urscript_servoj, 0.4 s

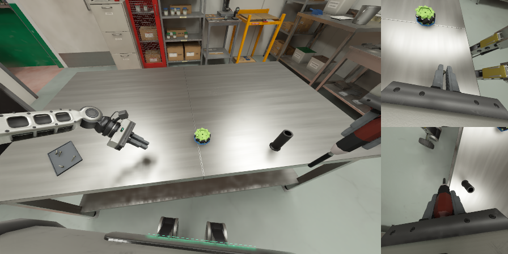R joints 103 86 -85 123 101 -105 -87, 317 -362 287, 0 0 -100, 81 58 0, 30. L joints 69 69 -101 99 131 -48 90, 380 219 72, -2 -72 -69, -100 1 2, 8. Torso joints 414. Base. Head 5 50. Camera 117 7 523, 64 6 -77, 9 -100 0
servoj([1.8027, 1.5062, -1.4840, 2.1487, 1.7616, -1.8284, -1.5230]) # right
rq_move(186) # right
servoj([1.1975, 1.2060, -1.7557, 1.7281, 2.2944, -0.8304, 1.5732]) # left
rq_move(236) # left
set_torso([0.414])
set_base([0.000, 0.000, 0.0000])
set_head([0.0880, 0.8738])

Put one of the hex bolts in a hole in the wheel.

servoj([1.8034, 1.5063, -1.4831, 2.1497, 1.7628, -1.8294, -1.5221]) # right
rq_move(209) # right
servoj([1.0596, 1.0998, -1.7234, 1.8602, 2.4565, -0.3400, 1.6444]) # left
rq_move(255) # left
